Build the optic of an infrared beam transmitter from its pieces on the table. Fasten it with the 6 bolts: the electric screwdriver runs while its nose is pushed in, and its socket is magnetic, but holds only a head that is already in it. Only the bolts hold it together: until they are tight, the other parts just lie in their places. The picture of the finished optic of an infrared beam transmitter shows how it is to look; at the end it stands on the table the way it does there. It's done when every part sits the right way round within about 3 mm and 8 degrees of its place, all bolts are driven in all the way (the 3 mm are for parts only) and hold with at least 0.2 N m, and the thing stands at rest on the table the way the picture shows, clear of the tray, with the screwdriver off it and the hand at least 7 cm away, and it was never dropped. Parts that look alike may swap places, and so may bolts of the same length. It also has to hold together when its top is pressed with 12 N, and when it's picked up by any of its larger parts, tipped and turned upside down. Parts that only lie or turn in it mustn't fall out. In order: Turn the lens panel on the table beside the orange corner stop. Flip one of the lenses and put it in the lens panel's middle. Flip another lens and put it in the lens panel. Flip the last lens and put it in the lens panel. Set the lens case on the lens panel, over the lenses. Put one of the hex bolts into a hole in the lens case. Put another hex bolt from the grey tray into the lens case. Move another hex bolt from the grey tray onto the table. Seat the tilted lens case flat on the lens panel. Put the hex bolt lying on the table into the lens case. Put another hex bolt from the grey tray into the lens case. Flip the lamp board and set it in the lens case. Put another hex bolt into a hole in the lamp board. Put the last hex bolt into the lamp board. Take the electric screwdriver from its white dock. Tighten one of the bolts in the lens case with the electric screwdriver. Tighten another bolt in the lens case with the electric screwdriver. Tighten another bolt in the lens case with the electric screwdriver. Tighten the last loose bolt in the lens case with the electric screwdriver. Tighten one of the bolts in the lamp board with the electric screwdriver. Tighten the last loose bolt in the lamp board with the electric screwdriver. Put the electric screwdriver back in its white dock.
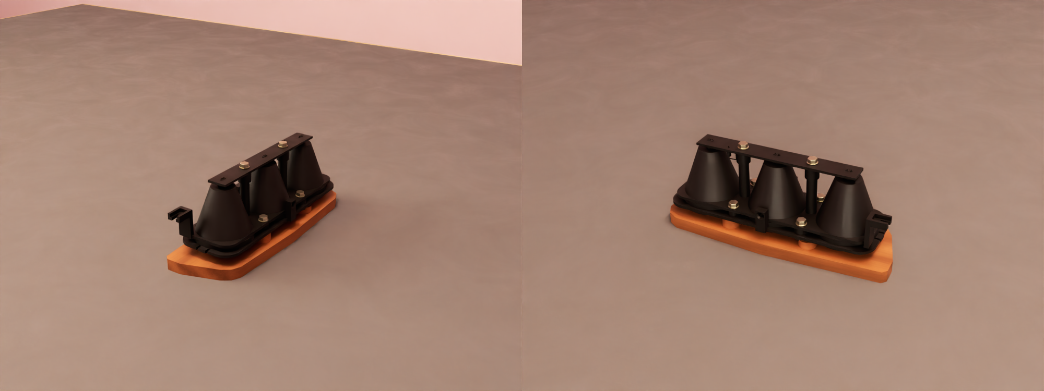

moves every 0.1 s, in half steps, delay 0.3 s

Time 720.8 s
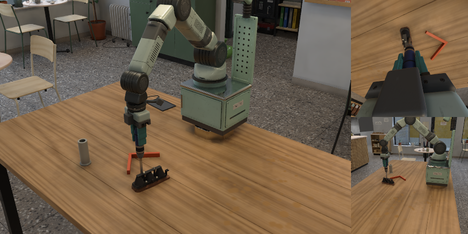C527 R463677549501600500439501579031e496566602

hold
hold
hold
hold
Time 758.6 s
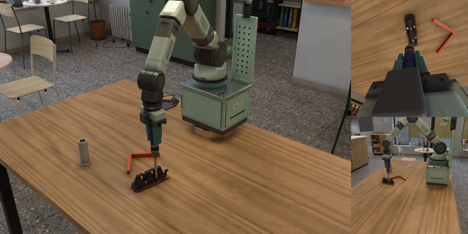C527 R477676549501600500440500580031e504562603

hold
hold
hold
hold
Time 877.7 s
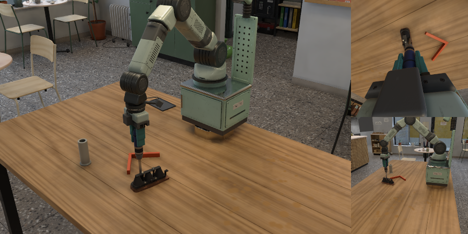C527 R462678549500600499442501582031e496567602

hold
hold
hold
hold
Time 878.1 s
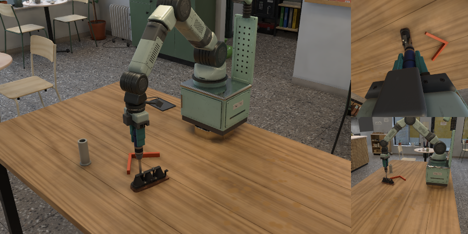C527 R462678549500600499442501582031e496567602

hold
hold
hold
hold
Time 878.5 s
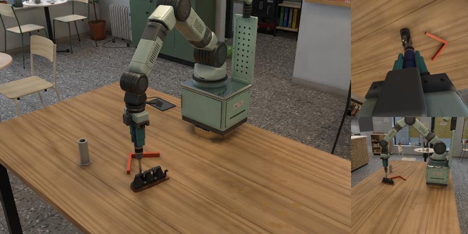C527 R462678549500600499442501582031e496567602

hold
hold
hold
hold
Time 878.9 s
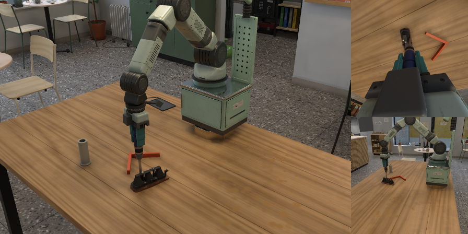C527 R462678549500600499442501582031e496567602

hold
hold
hold
hold
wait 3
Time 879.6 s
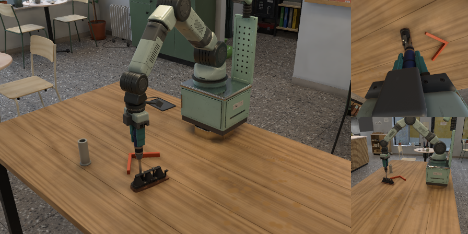C527 R462678549500600499442501582031e496567602

hold
hold
hold
hold
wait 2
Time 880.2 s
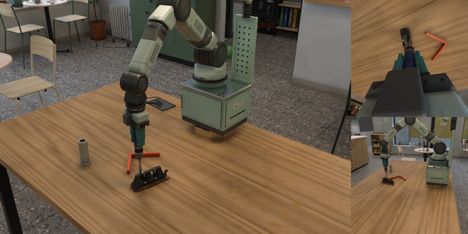C527 R462678549500600499442501582031e496567602

hold
hold
hold
hold
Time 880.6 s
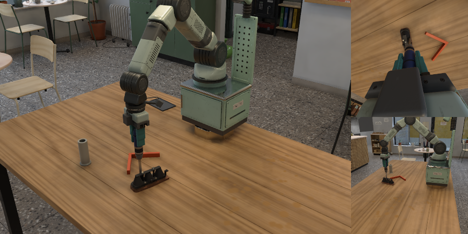C527 R462678549500600499442501582031e496567602

hold
hold
hold
hold
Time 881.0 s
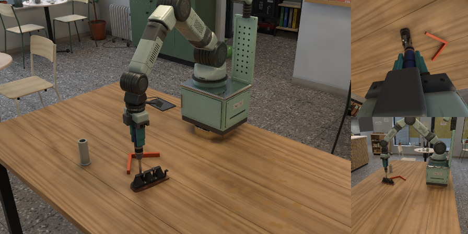C527 R462678549500600499442501582031e496567602

hold
hold
hold
hold
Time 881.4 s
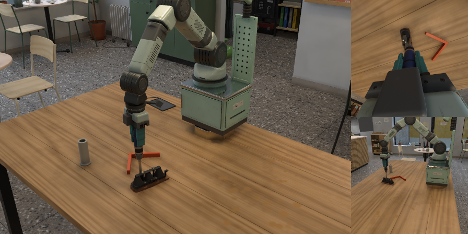C527 R462678549500600499442501582031e496567602

hold
hold
hold
hold
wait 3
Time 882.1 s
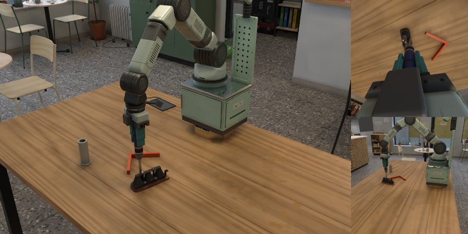C527 R462678549500600499442501582031e496567602

hold
hold
hold
hold
hold
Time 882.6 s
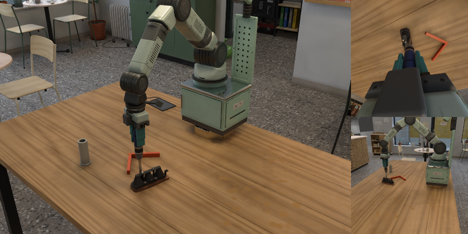C527 R462678549500600499442501582031e496567602

hold
hold
hold
hold
hold
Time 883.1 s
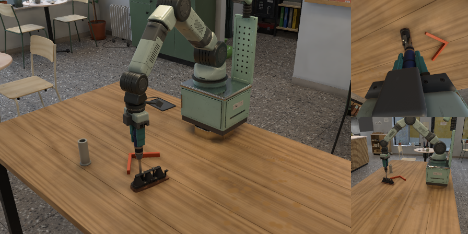C527 R462678549500600499442501582031e496567602

hold
hold
hold
hold
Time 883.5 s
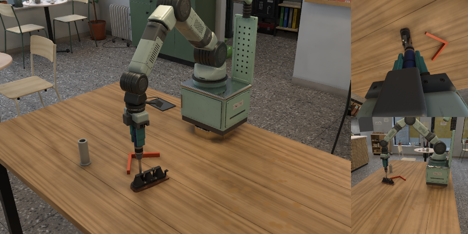C527 R462678549500600499442501582031e496567602

hold
hold
hold
hold
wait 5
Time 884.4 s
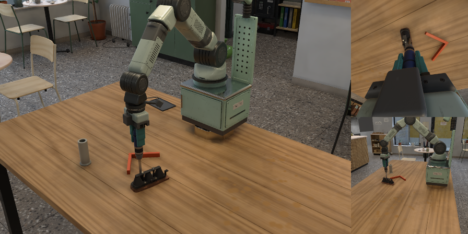C527 R462678549500600499442501582031e496567602

hold
hold
hold
hold
hold
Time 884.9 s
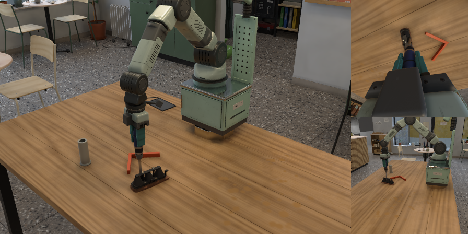C527 R462678549500600499442501582031e496567602

hold
hold
hold
hold
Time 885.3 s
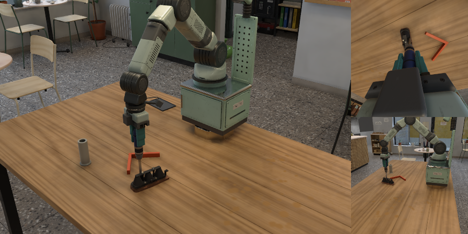C527 R462678549500600499442501582031e496567602

hold
hold
hold
hold
hold
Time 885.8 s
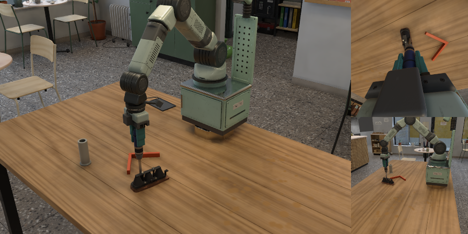C527 R462678549500600499442501582031e496567602

hold
hold
hold
hold
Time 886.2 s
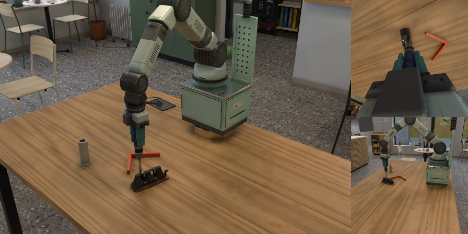C527 R462678549500600499442501582031e496567602

hold
hold
R500508500
R500512500
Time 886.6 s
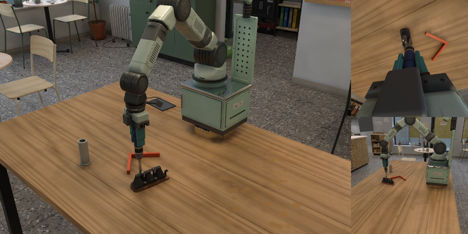C527 R462678549500600499442501582031e496567602

R500514500
R500514500
R500516500
R500518502
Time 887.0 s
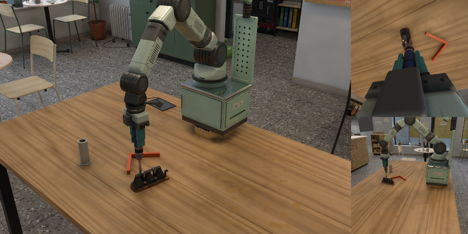C527 R462678549500600499442501582031e496567602

R500518502
hold
hold
R500520502
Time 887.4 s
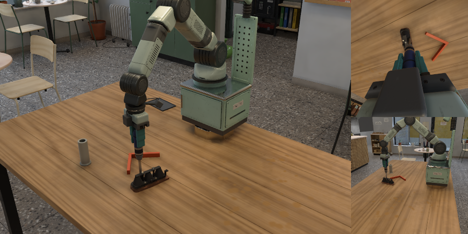C527 R462678549500600499442501582031e496567602

hold
hold
hold
hold
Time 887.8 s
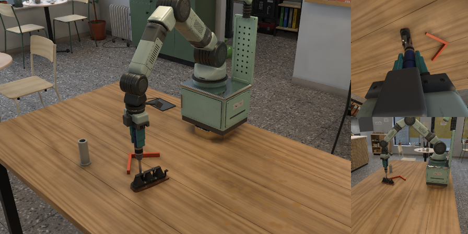C527 R462678549500600499442501581031e496567602

hold
hold
hold
hold
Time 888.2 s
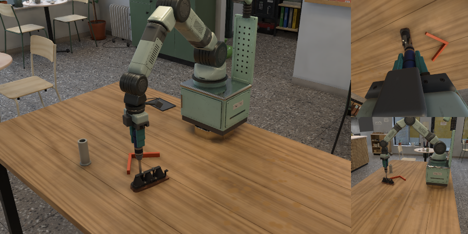C527 R462678549501600499442501581031e496567602

hold
hold
hold
hold
hold
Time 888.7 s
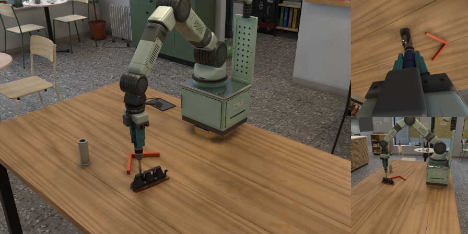C527 R462678549501600499442501582031e496567602

hold
hold
hold
hold
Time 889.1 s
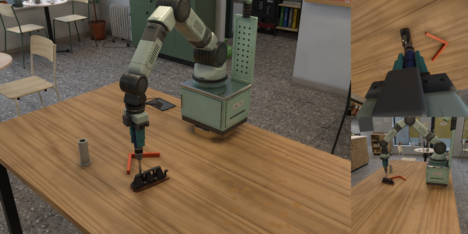C527 R462678549501600499442501582031e496567602

hold
hold
hold
hold
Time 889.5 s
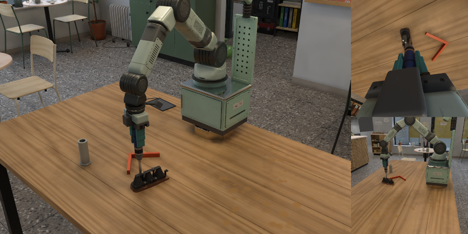C527 R462678549501600499442501582031e496567602

hold
hold
hold
hold
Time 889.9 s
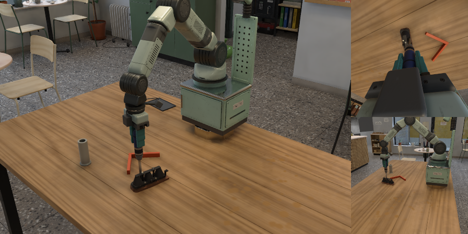C527 R462678549500600499442501582031e496567602

hold
hold
hold
hold
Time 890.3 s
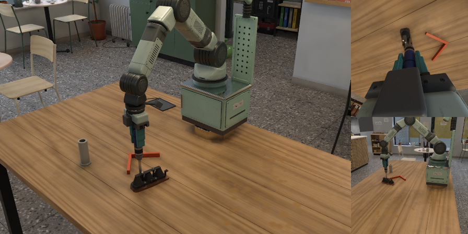C527 R462678549500600499442501582031e496567602

hold
hold
hold
hold
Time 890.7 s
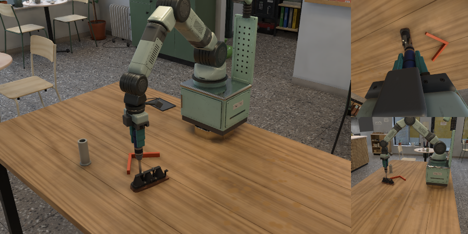C527 R462678549500600499442501582031e496567602

hold
hold
hold
hold
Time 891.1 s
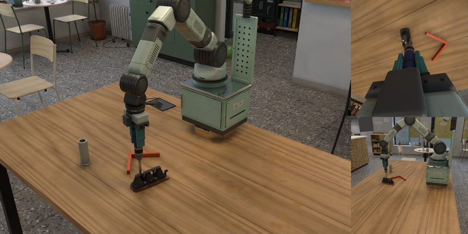C527 R462678549500600499442501582031e496567602

hold
hold
hold
hold
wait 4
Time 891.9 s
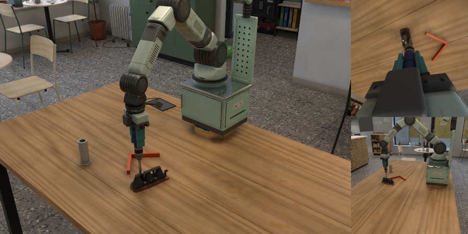C527 R462678549500600499442501582031e496567602

R502516502
R502512502
R502508502
R502502502500500502500
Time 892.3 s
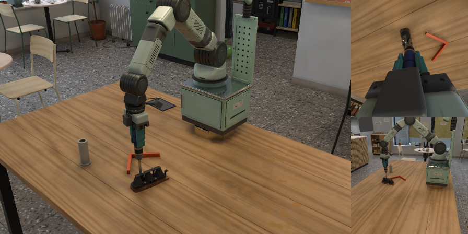C527 R462678549500600499442501582031e496567602

R509500507495500507500
R518500515490500513500
R528504520487500520500
R533506523485500524500
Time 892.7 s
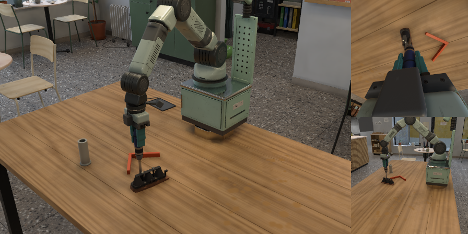C527 R462678549500600499442501582031e496567602

R533510525485500524500
R533512525485500524500
R535516525485500524500
R533516525487500522500
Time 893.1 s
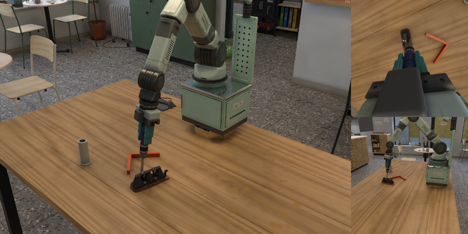C527 R468678553483598487442501581031e506560604

R528514520490502517500
R520512515494502511500
R511506508499502504500
R503500504502500500500
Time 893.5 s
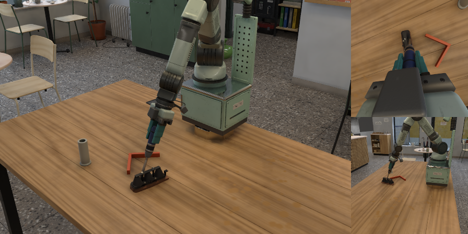C527 R475681558466591475442500581031e523557601

R497496506
R495494509
R490494511
R493494507
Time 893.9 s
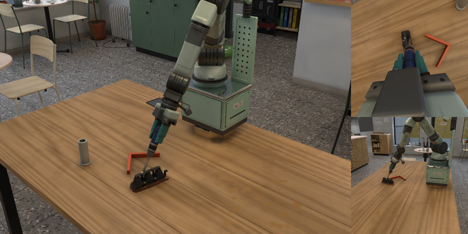C527 R477681559462588472442500581031e532558598

R495494505
hold
hold
hold
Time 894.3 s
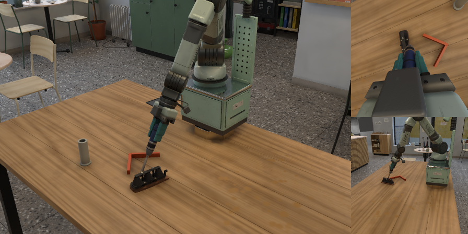C527 R475680561463589474442500582031e530557600

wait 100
R498496500
R493486495503500494500
R485470490508500489500
R474450480513502482500
R469438474517500476500
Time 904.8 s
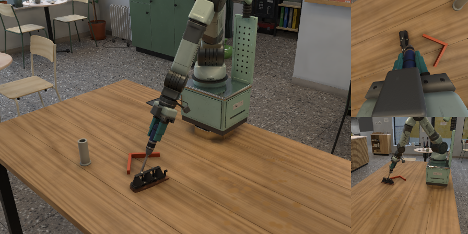C527 R475680561462589474442500582031e530557600

R465434463518500472500
R470438456518500470500
R474448450518500472500
R480456451517500476500
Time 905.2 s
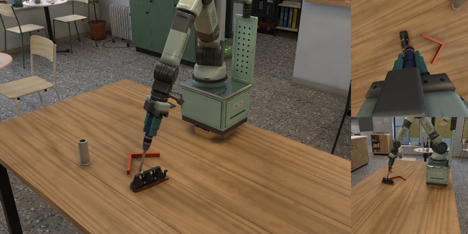C527 R471671558474595482443499582031e517552609

R487470462513500482500
R493482477506500489500
R495492489
hold
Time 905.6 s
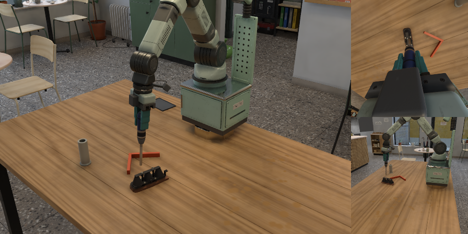C527 R465660548493600495443500582031e505557609

hold
hold
R500498500502500500500
hold
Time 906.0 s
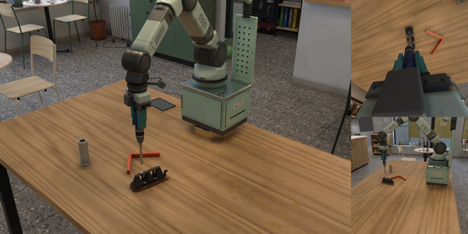C527 R464658545499600498443501582031e502559607

hold
hold
hold
hold
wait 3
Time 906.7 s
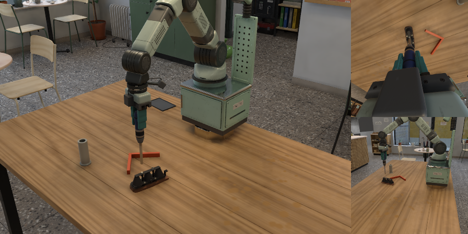C527 R464658545498600499443500582031e503559607

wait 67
R500502500
R498512498
R496526497
R494536497
R496538499
R498526500
R500514500
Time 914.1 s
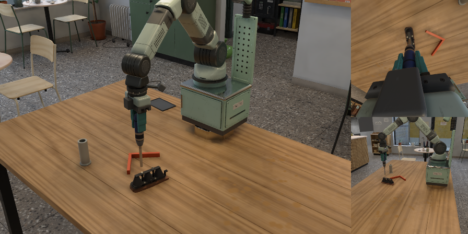C527 R464662545498600499443500582031e502561606

R500506500
R502504500
R502506502
R501506504
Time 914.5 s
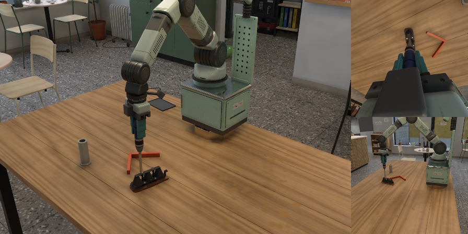C527 R463667545498600499443500582031e500563603

R503504506
hold
R503504504
R501506504
